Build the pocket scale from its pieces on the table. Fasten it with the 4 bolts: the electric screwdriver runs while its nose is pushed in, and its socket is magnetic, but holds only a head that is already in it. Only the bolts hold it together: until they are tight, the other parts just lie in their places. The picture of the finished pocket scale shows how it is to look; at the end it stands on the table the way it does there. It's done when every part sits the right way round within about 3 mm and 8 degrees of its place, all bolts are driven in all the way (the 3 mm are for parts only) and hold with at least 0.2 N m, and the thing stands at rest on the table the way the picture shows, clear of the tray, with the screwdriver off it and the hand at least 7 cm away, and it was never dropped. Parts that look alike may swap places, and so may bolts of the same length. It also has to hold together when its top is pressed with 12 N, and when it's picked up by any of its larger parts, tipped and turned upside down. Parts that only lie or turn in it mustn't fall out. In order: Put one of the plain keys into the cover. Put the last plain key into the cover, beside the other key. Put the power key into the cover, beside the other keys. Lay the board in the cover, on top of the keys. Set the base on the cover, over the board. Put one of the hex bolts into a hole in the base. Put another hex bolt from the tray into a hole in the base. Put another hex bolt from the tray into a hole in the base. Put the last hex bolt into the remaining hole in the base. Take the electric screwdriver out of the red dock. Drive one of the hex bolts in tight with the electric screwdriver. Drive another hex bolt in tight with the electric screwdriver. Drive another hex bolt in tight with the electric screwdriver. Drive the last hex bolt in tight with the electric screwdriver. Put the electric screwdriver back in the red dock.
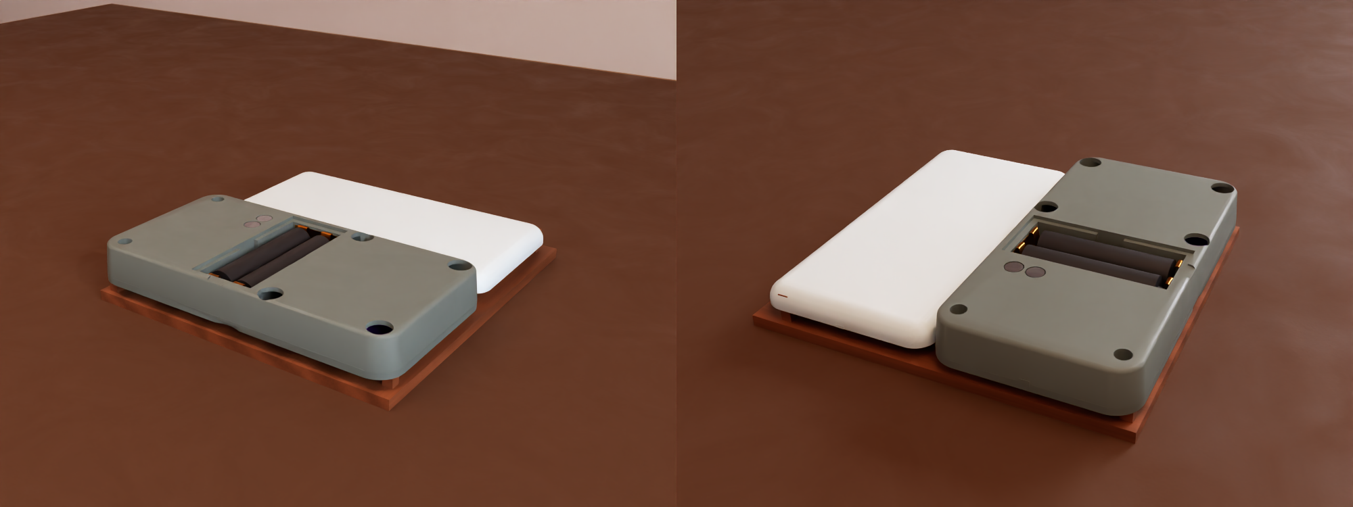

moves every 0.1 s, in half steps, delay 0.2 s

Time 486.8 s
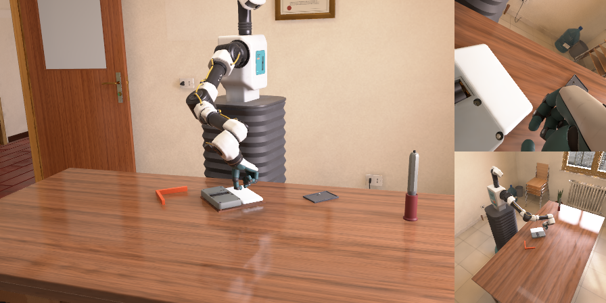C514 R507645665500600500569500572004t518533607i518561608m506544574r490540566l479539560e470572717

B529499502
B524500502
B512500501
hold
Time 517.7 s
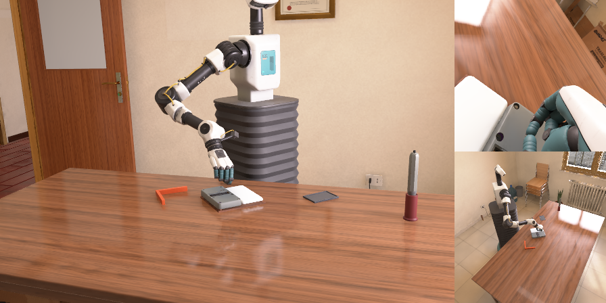C514 R491645681500600499542498409000t518539606i519551608m507544566r490542558l479541553e433574764

hold
hold
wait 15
R506506501
R512520504
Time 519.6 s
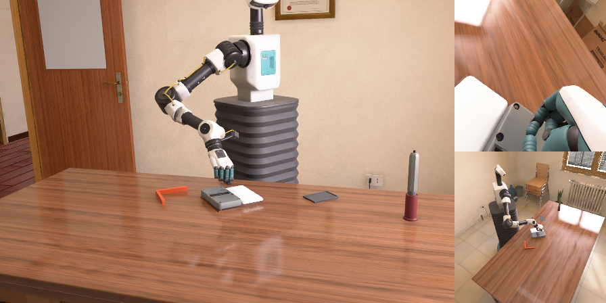C514 R491645681500600499542499409000t518539606i519551608m507544566r490542558l479541553e433574764

R516528504
R516528504
R512524504502502502500
R508522503
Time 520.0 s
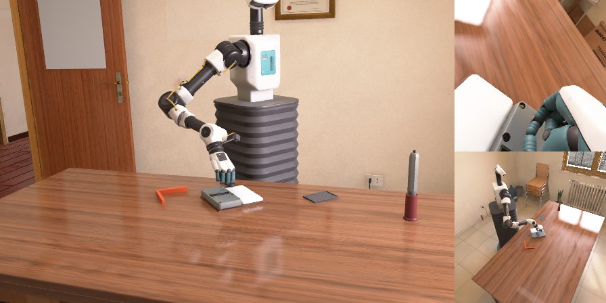C514 R493648682501600499542499409000t518539606i519551608m507544566r490542558l479541553e437581768

R504518503500500500500
R502514500
R502510500
hold
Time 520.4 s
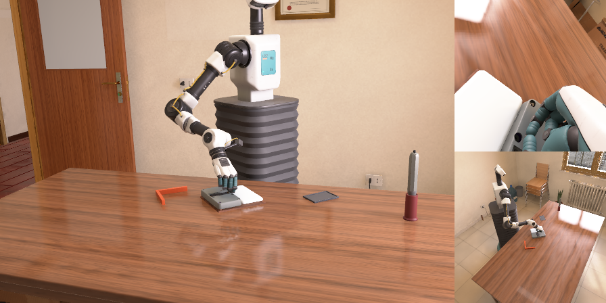C514 R495654682500600499541499409000t518539606i519551608m507544566r490542558l479541553e443588771

hold
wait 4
R500500502i501497497
R500502502t500501500i501497498m500500501r500500501
R500502500l500500501
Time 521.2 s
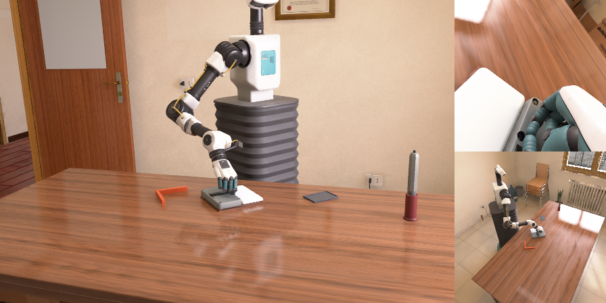C514 R495656682500600499541499409000t518539606i519551608m507544566r490542558l479541553e444589771

R502502500m500500502r500500502
R502502500i500498498l500499502
R502498500
Rm500500501r500500501
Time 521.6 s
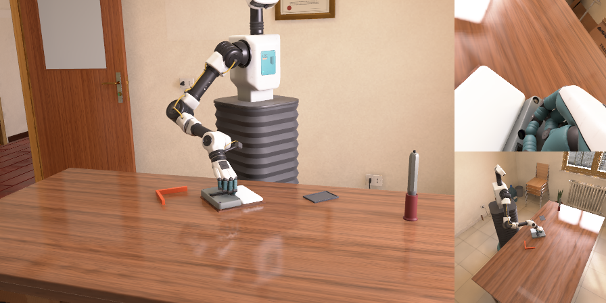C514 R494656682500600499541499409000t518539606i520551608m507544567r490542559l478541554e444589771

hold
hold
hold
hold
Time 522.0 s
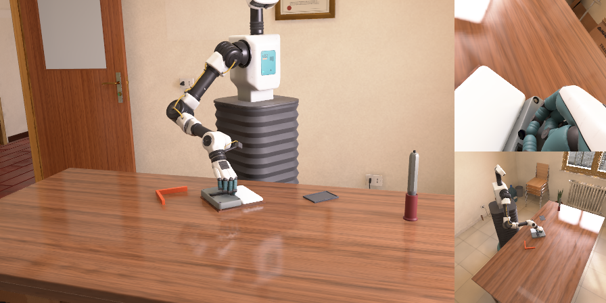C514 R494656682500600499541499409000t518539606i519552608m507544568r490542561l478540555e444589771

hold
Rm500500501
R502496500
Ri500499500
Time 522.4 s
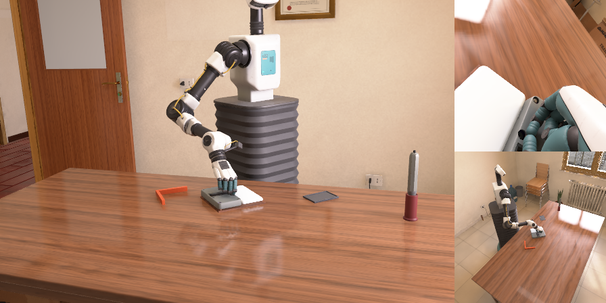C514 R494656682500600499541499409000t518539606i519552608m507544568r490542561l478540555e444589771

Rt500499500i500501500m500500499
Rt500497500i500503500
Rt500494501i499505500
Rt500495500i499508500m500500502r500500502l500500501
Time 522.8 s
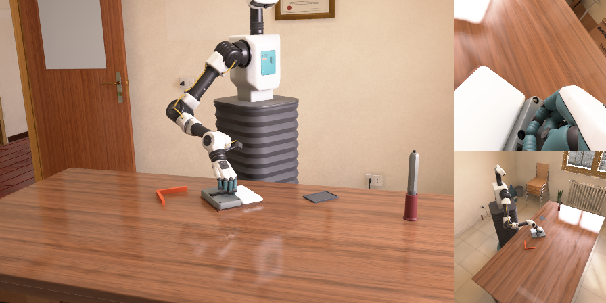C514 R494656682500600499541499409000t518539606i519552608m507544569r490542561l478540555e444589771

Rm500499503r500499503l500499502
Rm499499504l501499503
Rr500499503
Rm500500502l500500502
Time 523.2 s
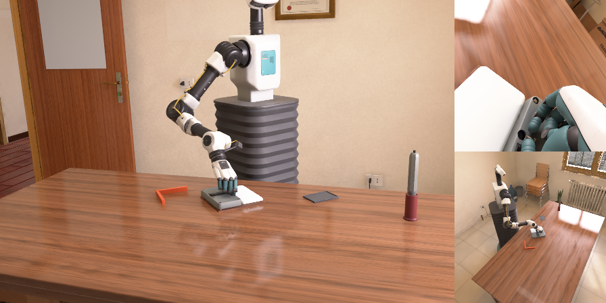C514 R494656682500600499541499409003t518533606i518560608m507544570r490541563l478540556e444589771

Rm500501502
Rl500500501
hold
hold
